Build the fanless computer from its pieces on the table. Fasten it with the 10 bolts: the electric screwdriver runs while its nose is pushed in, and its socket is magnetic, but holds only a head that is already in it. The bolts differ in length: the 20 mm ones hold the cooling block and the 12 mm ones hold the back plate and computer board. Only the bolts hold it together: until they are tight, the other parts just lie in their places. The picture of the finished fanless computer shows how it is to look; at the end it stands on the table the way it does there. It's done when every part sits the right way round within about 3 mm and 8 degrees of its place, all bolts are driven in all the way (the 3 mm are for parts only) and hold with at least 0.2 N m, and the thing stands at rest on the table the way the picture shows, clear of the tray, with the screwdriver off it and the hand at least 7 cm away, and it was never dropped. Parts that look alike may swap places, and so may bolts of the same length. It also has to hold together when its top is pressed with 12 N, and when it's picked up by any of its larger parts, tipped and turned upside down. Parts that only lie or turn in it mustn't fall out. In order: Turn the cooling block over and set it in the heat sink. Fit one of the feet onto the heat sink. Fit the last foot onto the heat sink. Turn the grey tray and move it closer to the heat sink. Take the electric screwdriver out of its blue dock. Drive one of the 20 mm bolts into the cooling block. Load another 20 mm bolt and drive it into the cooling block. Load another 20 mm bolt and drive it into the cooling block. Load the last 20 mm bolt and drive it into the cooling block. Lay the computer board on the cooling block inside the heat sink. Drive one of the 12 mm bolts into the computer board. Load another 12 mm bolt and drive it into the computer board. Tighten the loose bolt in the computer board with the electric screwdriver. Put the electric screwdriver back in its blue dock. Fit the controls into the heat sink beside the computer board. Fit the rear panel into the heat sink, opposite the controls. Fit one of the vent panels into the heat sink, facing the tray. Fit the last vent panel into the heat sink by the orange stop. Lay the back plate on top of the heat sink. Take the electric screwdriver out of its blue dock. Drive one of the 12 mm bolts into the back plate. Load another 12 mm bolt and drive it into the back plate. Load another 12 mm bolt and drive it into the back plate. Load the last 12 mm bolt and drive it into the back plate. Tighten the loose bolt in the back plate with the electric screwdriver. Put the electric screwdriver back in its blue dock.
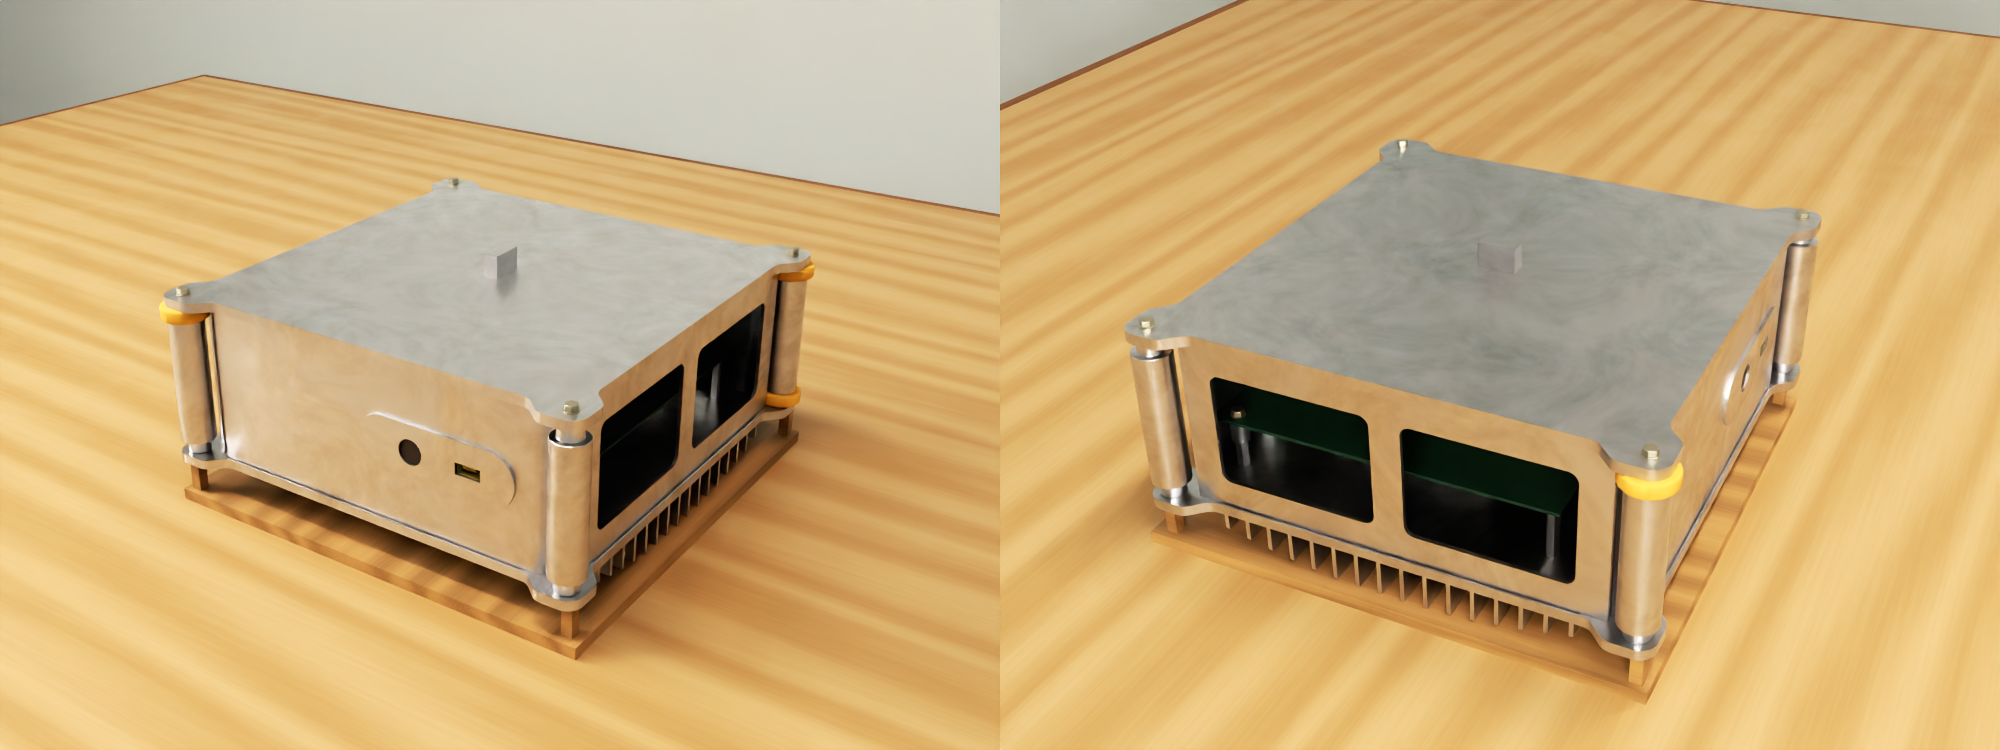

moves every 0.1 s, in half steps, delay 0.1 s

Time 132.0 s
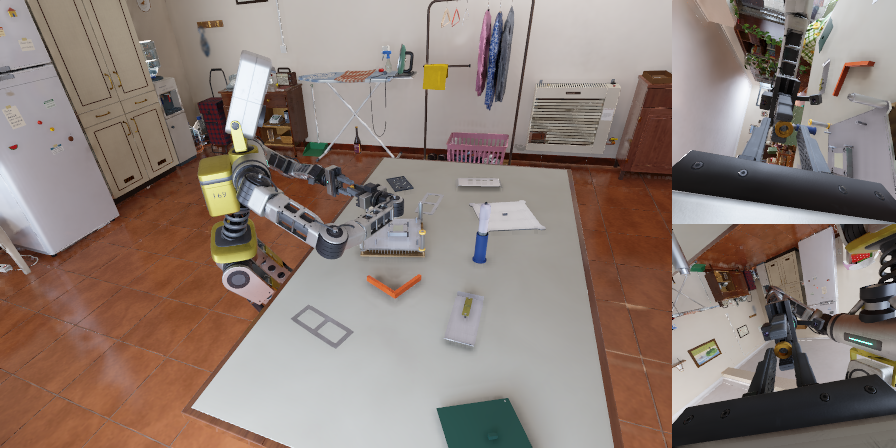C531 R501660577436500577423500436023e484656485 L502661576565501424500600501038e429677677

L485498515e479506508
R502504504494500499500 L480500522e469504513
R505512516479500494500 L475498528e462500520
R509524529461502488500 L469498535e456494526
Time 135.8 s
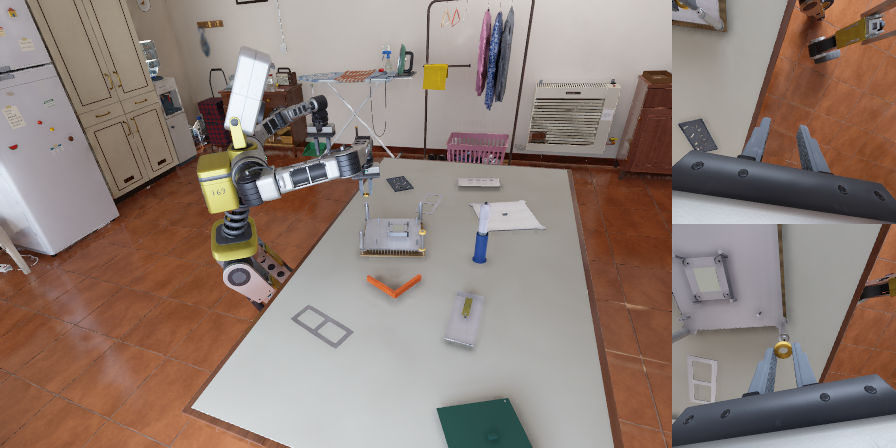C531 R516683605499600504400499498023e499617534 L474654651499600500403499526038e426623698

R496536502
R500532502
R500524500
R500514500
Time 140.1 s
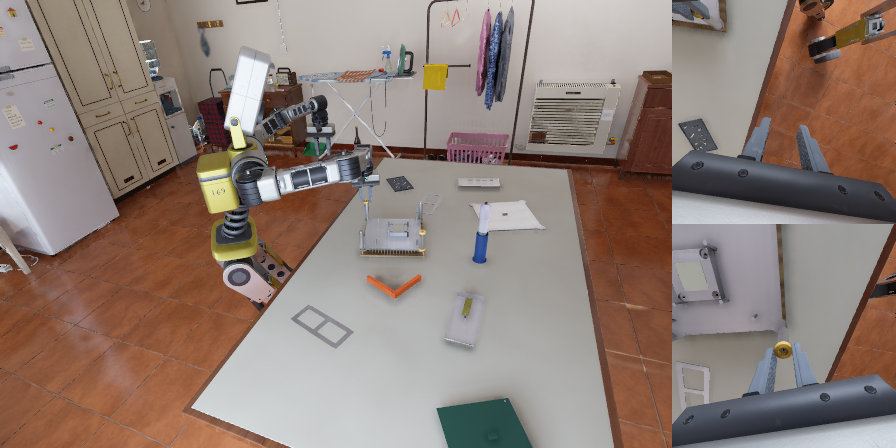C531 R515692606499600504400499498023e499622535 L474654651499600500403499526038e426623698

hold
R500506498
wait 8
R500504498
R500500498
R500496498
R500494498
hold
R500500502
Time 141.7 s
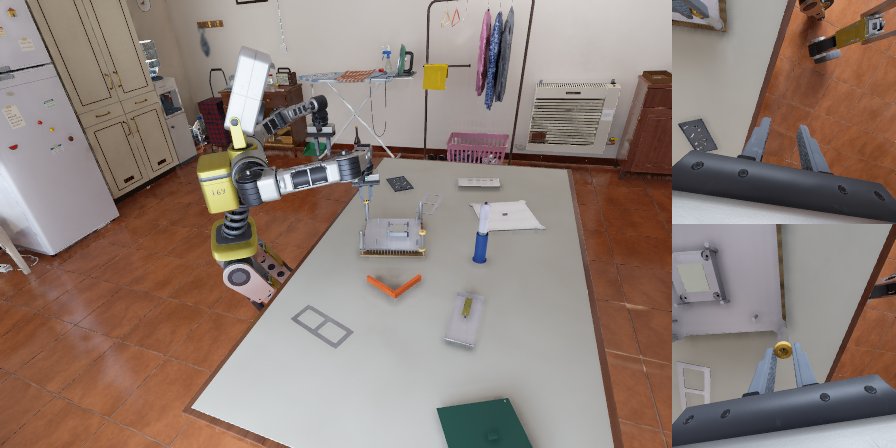C531 R515691605499600504400499498023e499621535 L474654651499600500403499526038e426623698

R500502502
R498504502
hold
R500504500
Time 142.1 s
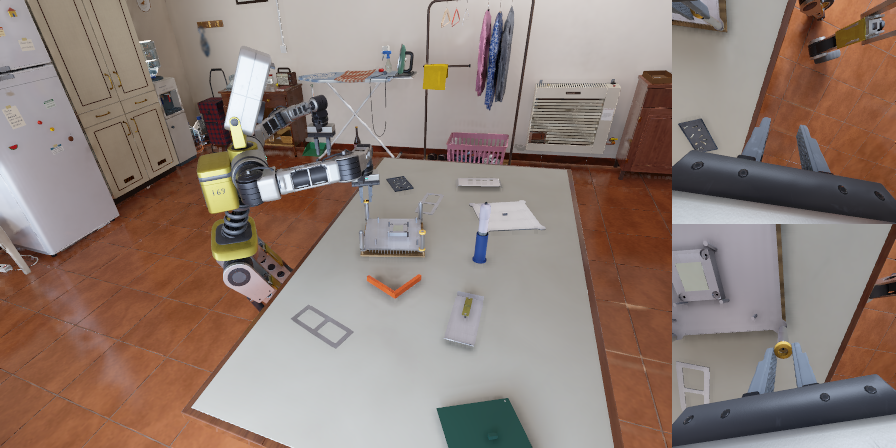C531 R515691606499600504400499498023e499621535 L474654651499600500403499526038e426623698

R500504500
R500504502
hold
R500504500
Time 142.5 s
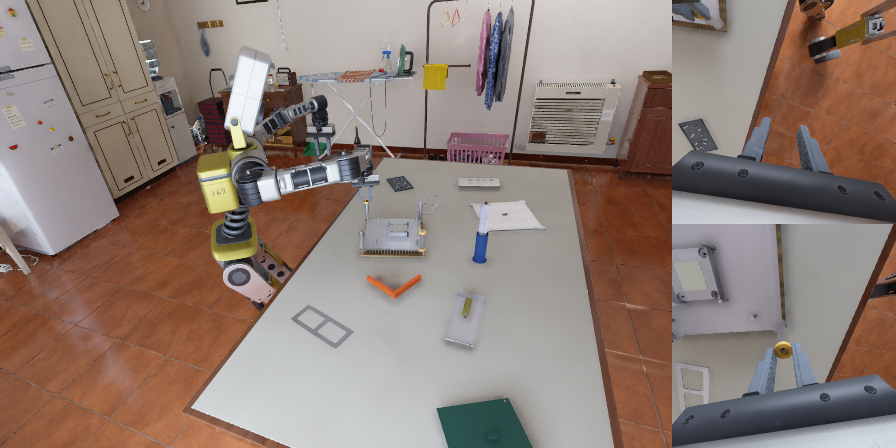C531 R515692606499600504400499498023e499622535 L474654651499600500403499526038e426623698

hold
R500502498
hold
hold
hold
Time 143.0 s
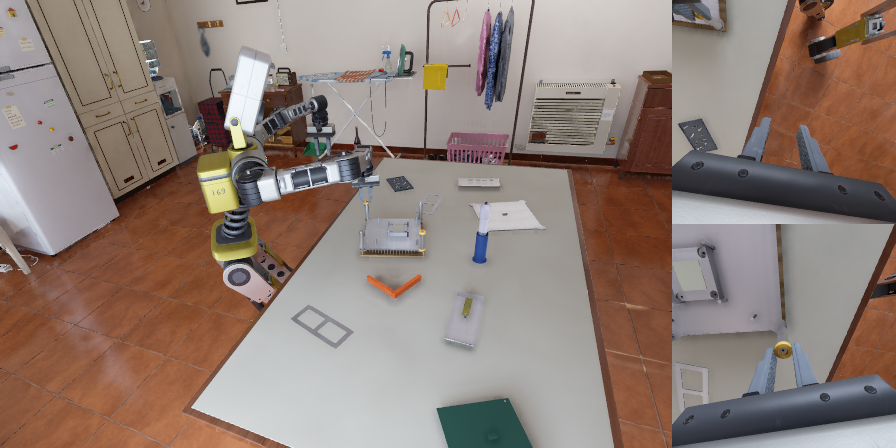C531 R515692606499600504400499498023e499622535 L474654651499600500403499526038e426623698

hold
R500502500
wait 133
R500502500
hold
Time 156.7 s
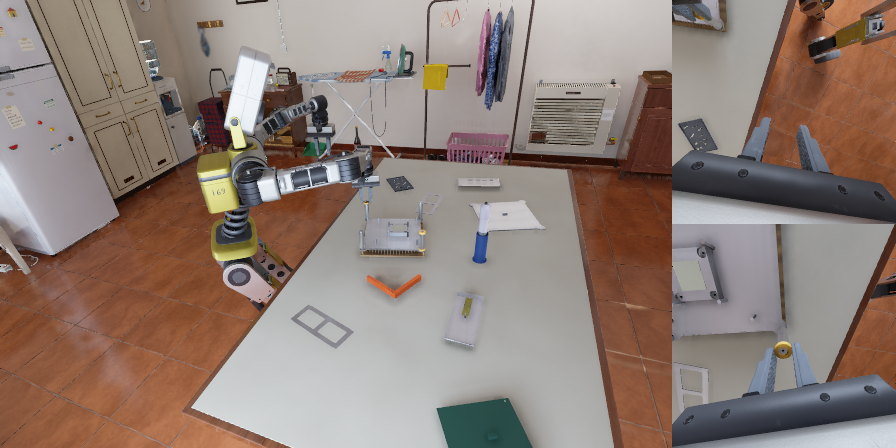C531 R515693606499600504400499498023e499622535 L474654651499600500403499526038e426623698

R500504500
R500504500500500500514
R500502500500500500513
R500502500
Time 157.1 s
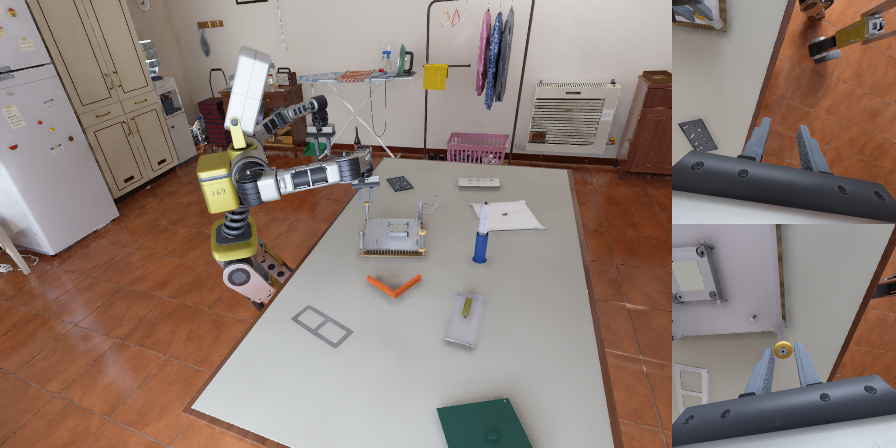C531 R515693606499600504400499498036e499623536 L474654651499600500403499526038e426623698

hold
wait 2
R500496500
R500490500
R500484500
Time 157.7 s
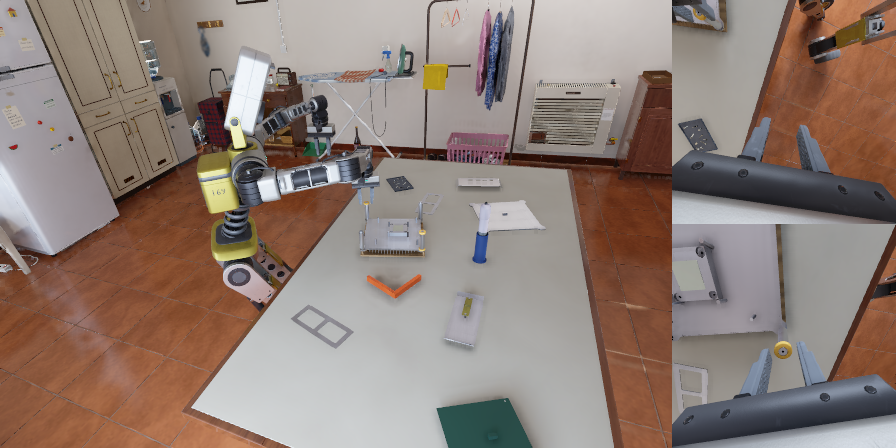C531 R515693606499600504400499498036e499623536 L474654651499600500403499526038e426623698

R500476498
R500466498
R500448500
R500436502
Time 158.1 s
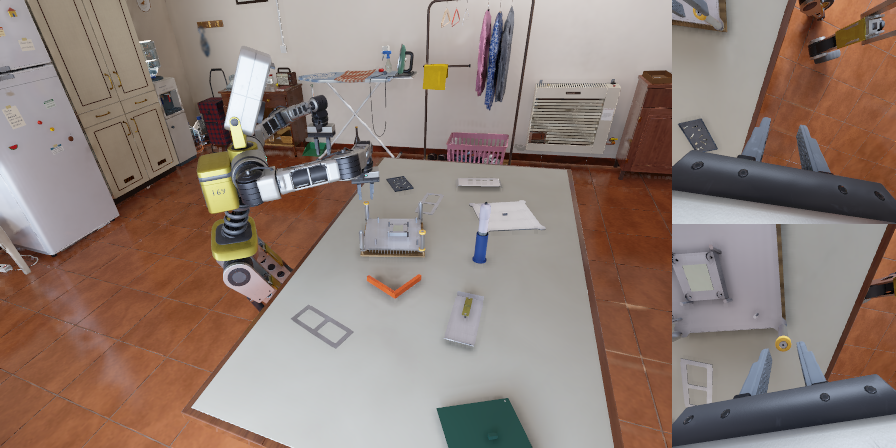C531 R515687606499600504400499498036e499620535 L474654651499600500403499526038e426623698

R500432502
R500438500
R500454500
R498472500
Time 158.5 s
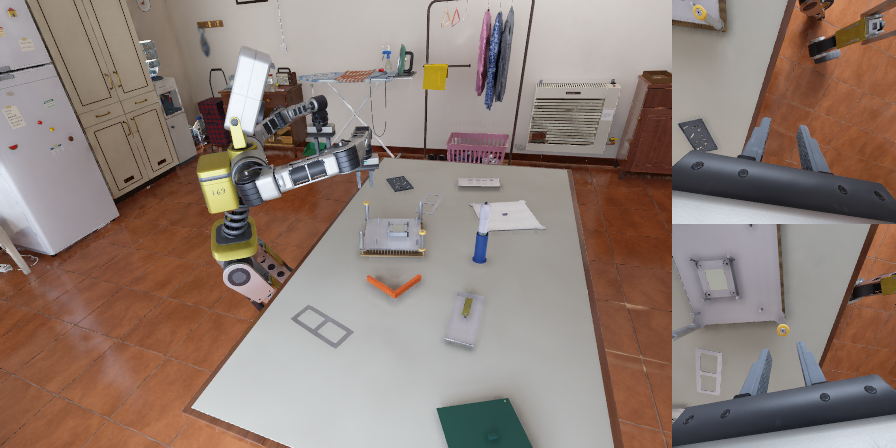C531 R515673606499600504400499498036e498613534 L474654651499600500403499526038e426623698

R500488502
hold
hold
hold
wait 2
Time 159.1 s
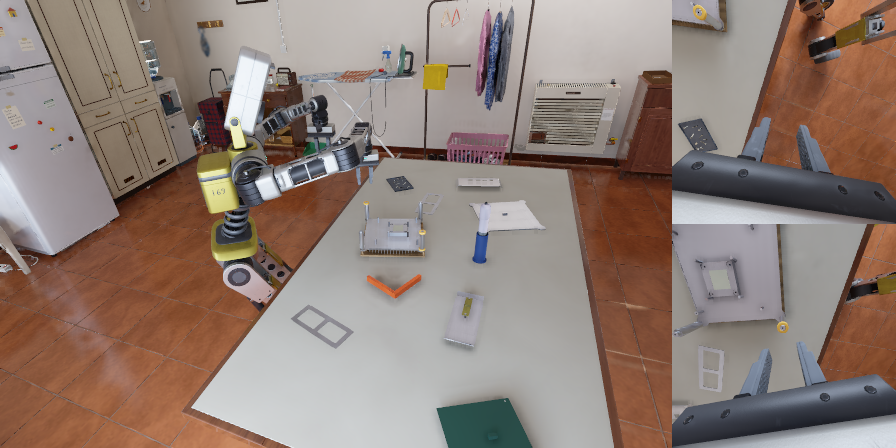C531 R515670606499600504400499498036e498611534 L474654651499600500403499526038e426623698

hold
R500504500 L500504500
R500516500 L500516500e500516500
R500528500 L500528500e500528500
R500528500 L500526500
R500514500 L500514500e500516500
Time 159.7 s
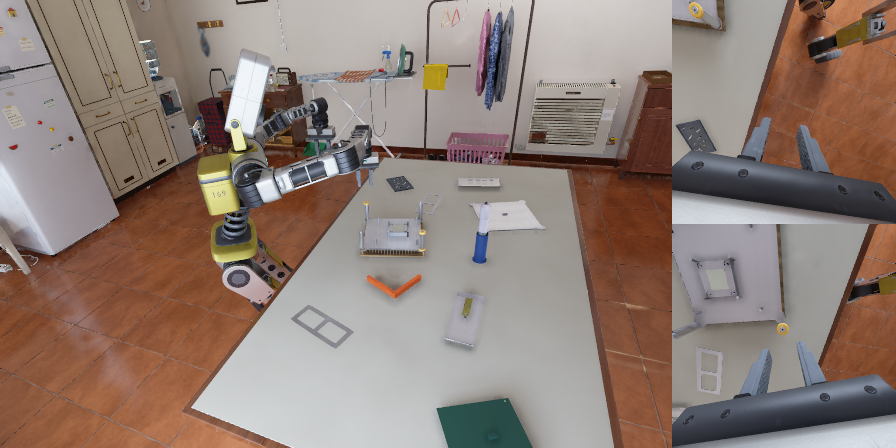C531 R515674606499600504400499498036e498615534 L474657651499600500403499526038e426626698

hold
hold
hold
hold
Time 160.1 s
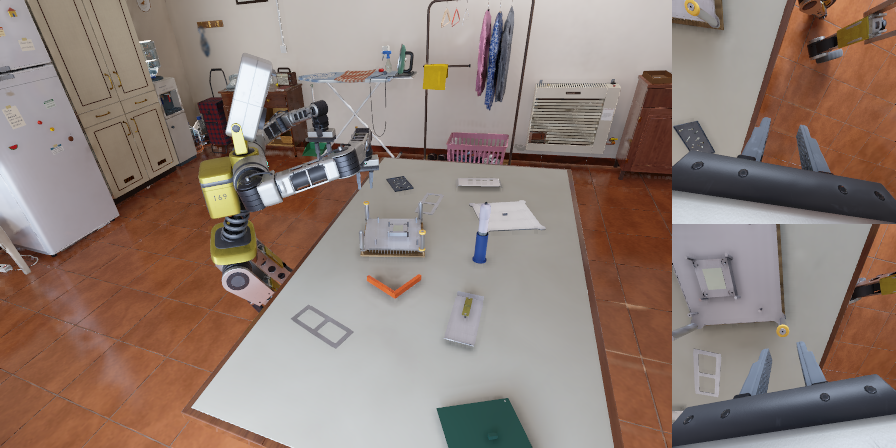C531 R515676606499600504400499498036e498617534 L474659651499600500403499526038e426628698

L500500500
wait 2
B500500502
R498500504 L496500504 B498500509
R494500517500496500500 L489500511500496500500 B497500519
R489498529500492500500 L478500518500492500500 B495500530
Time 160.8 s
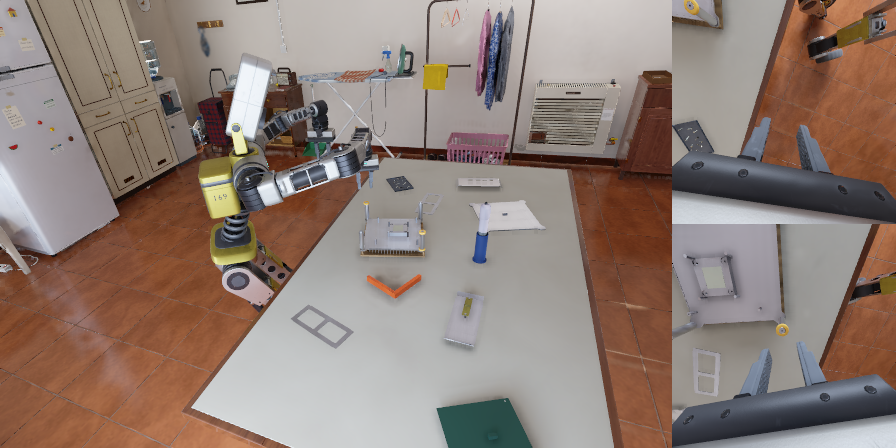C531 R515676607499600504400499497036e498617535 L473659652499600500403499525038e424628699

R487500535500490500500 L474500523500492500500 B493500541
R485500536500490500500 L472500523500492500500 B492500550
R481500534500492500500 L470500519500490500500 B491499558
R483500532500492500500 L473500517500490500500 B489499565
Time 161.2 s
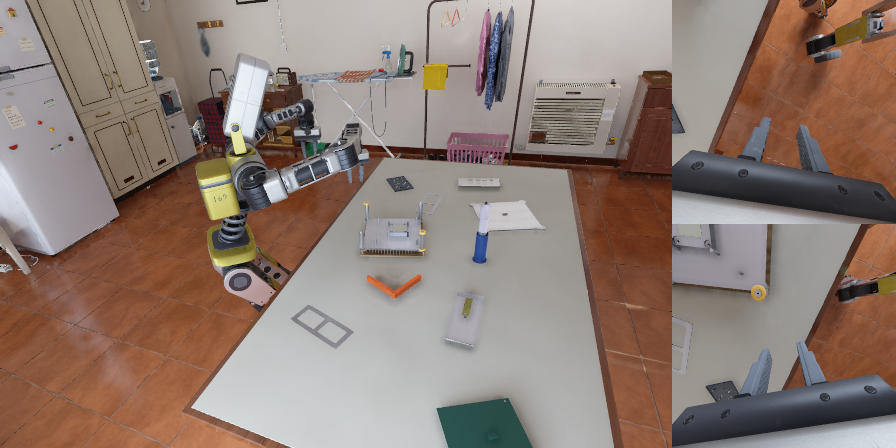C531 R504676626498600503402499479036e497617553 L455659663499600500400499508038e400628701

R482500528500492498500 L475500512500494500500 B488499571
R484498522502494498500 L477500510500494500500 B487499576
R488500517502496500500 L481500508 B487499579
R489500511500496500500 L486500503500496500500 B487499580
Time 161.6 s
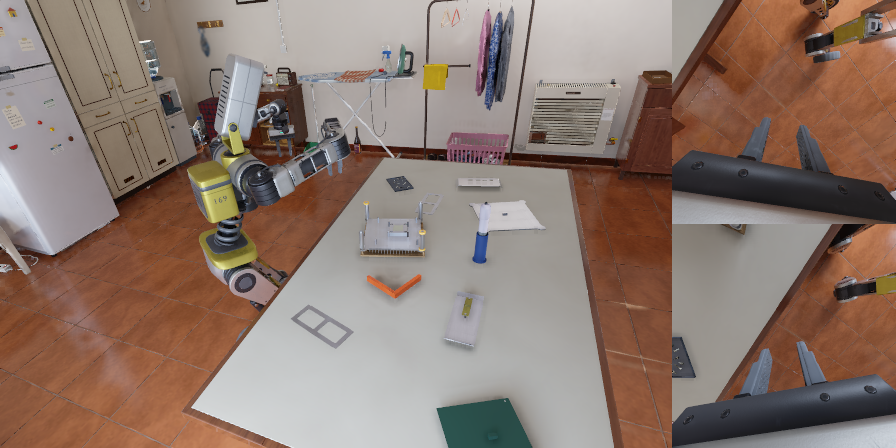C531 R481676650498600503411499455036e490618577 L424659673499600500402499481038e361629696

R493500507 L492500503 B488499579
B488499577
R504500498 L504498500 B488499574
R507500493500502500500 L508498499500502500500 B488499570
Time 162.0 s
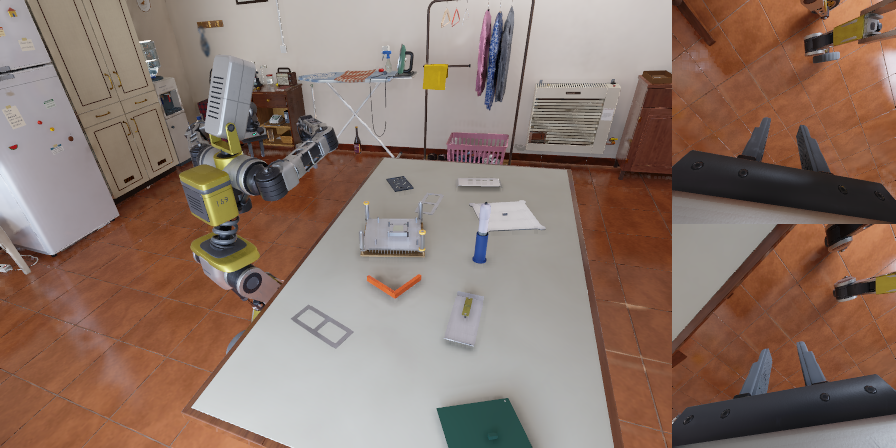C531 R453676667497600502425499433036e480618598 L392659674500600500410500457038e325629680

R511500493500504500500 L512500499500504500500 B489500564
R517500492500506500500 L518500500500504502500 B491500556
R525500490502506500500 L524500502500506502500 B493500547
R531500487502506502500 L530500503500508500500 B494500537
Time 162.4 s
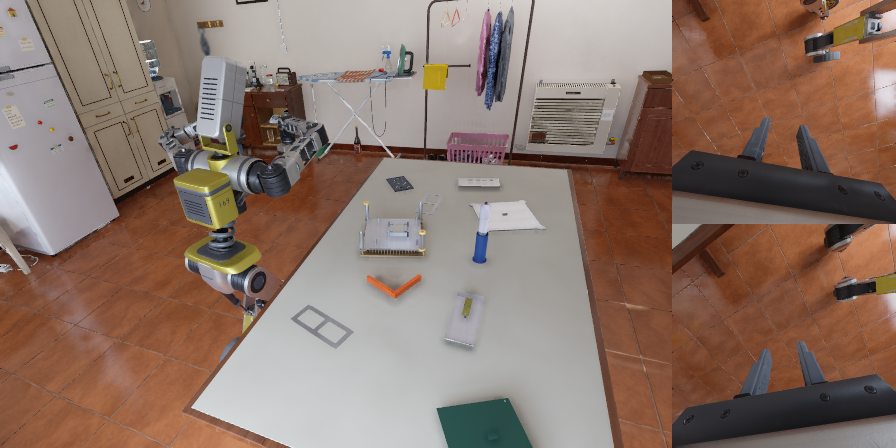C531 R432676673497600501438499422036e471618610 L371659669499600500419499442038e304629664

R533500487500508502500 L532500503500508500500 B495500527
R535500487498510500500 L535500505500508500500 B497500517
R537500485500510500500 L537500505500510500500 B500500507
R537500485500508500500 L535502505500508500500 B507500502
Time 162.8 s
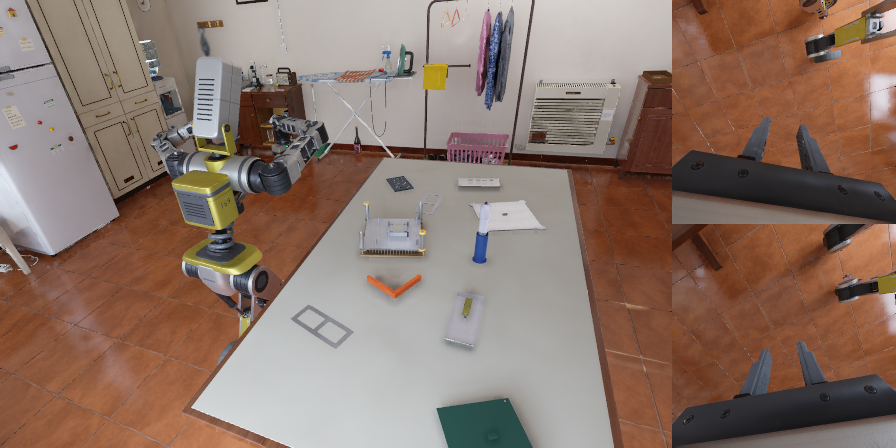C531 R428676672497600501440499420036e472617613 L367659667499600500420499440038e301629659

R527500489500506500500 L524502504500506500500 B518500502
R514502497 L513502505 B530500504
R502504502 L502502504 B540500506
R498502504 L498500500 B549500508
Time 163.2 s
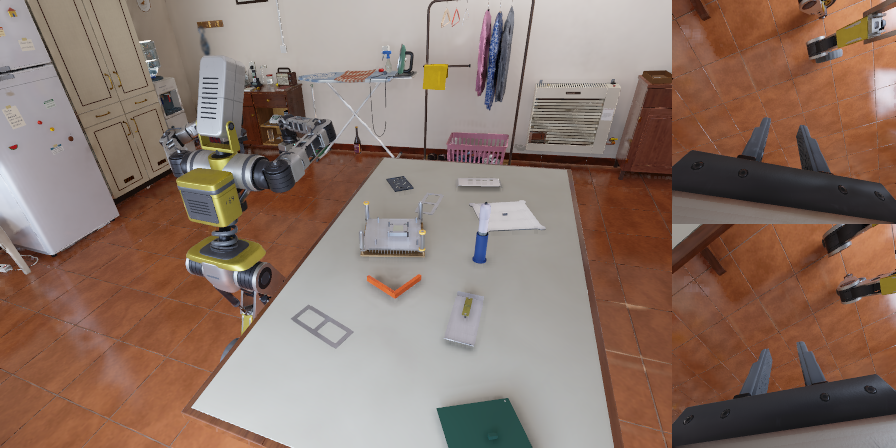C531 R436675676497600502437500422036e480617617 L374659674499600500418499443038e308629667

R494500503 L496500500 B557500509
R494500503 L496500502500498500500 B562501510
R496502502498498500500 B565501510
L496500498 B566501510
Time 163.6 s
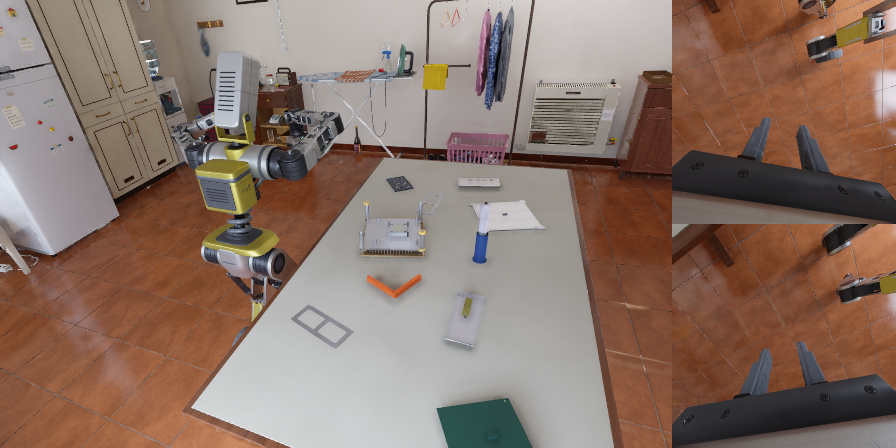C531 R442676699496600502439499421036e488617641 L381659695499600500420499440038e314629686

B564500510
L500500500 B560500509
L502500500 B554500508
R502498500 B547501507
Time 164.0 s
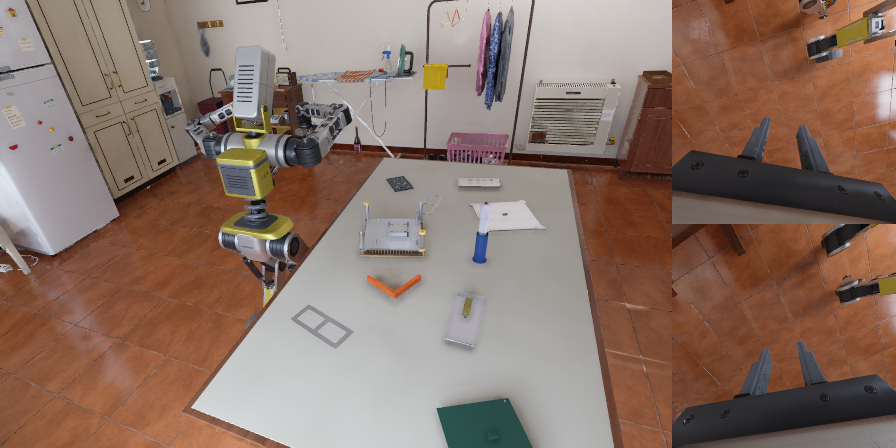C531 R449676726496600501442499418036e497617669 L388659720499600500422499438038e322629709

L502500500 B538501506
R502498498502502500500 L502500500500502500500 B527500505
R504498496 L504498498 B515500503
R507498493500502500500e506492495 L506498497 B505500499
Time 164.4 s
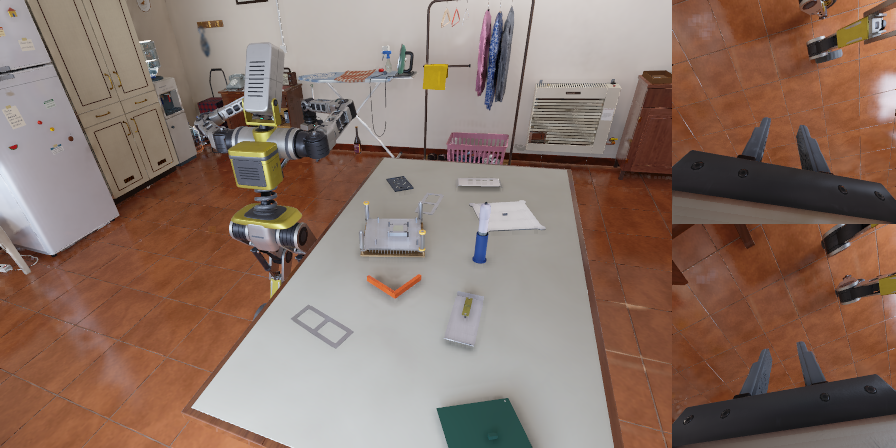C531 R454676743496600501443499418036e502617687 L393659736499600499423499436038e327629723

R511498493500502500500 L508498499500502500500 B501500493
R517500492500504500500 L516500502500504500500 B501500484
R526502494500508500500 L526500504500508500500 B503500475
R529500489500508500500 L531500505500508500500 B505500466
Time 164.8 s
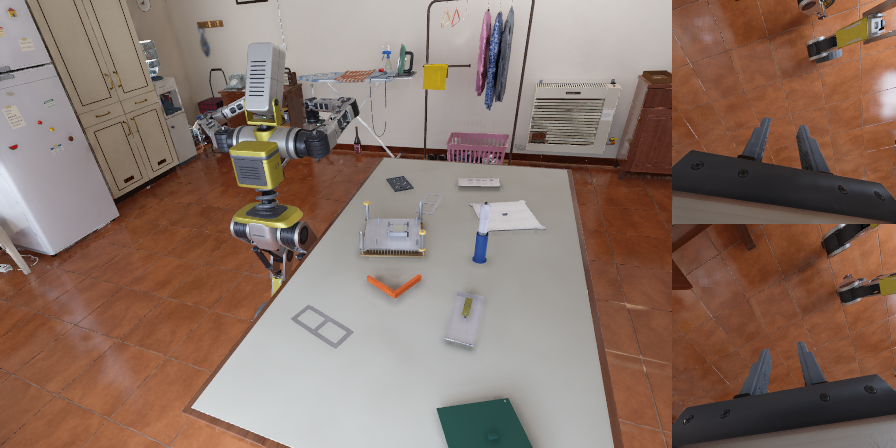C531 R459675742497600501440499420036e506616685 L398659737499600499420499439038e332629728

R531498487500508500500 L530500503500508500500 B506500457
R531500485500508500500 L530500501502508500500e525492510 B507499449
R529502483500508500500 L528500501502508500500 B508499442
R525500484500506500500 L526500500500506500500 B509500436
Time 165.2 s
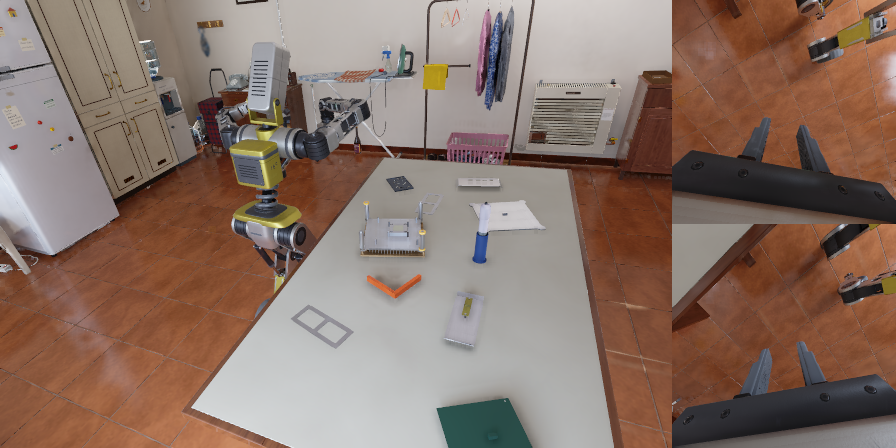C531 R480676735497600502426499432036e518616671 L419659741499600500411499455038e352628742

R521498486500506500500 L524500498500506500500 B509500430
R517500484500506500500 L520500496500506500500 B509499426
R517500484 L518500494500506500500 B509499422
R511500487500504500500 L516500495 B510499420
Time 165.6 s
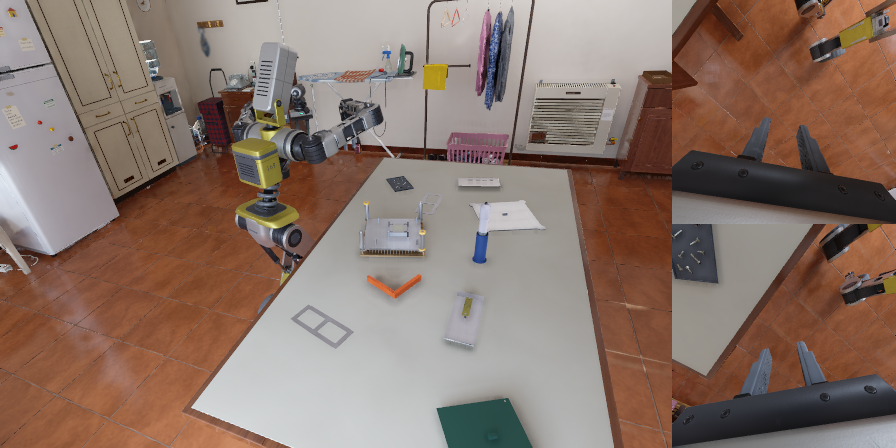C531 R506676718498600503412499453036e529616648 L448659740499600500402499479038e383628756

R507500491 L510500497500502500500 B510499418
R503500494498502500500 L506500497500502500500 B511499418
R504500496 L504500498 B510500419
R500500500500500500500 L500500500 B510500421
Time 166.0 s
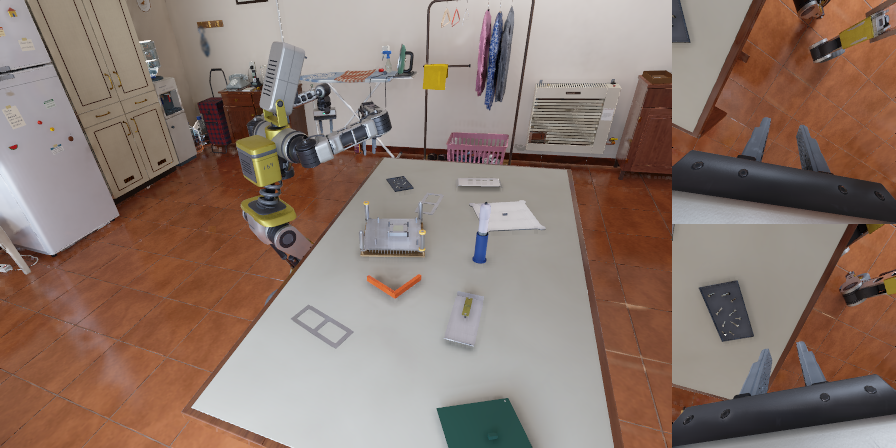C531 R528676695498600503402499478036e533616621 L478659731499600500400499506038e419628763

R496500504 L496500502 B509499424
R497500506500498500500 L494500505500498498500 B509499428
R497500510 L493500507500496498500 B509499433
R496500516500496500500 L489500509500496500500 B508500439
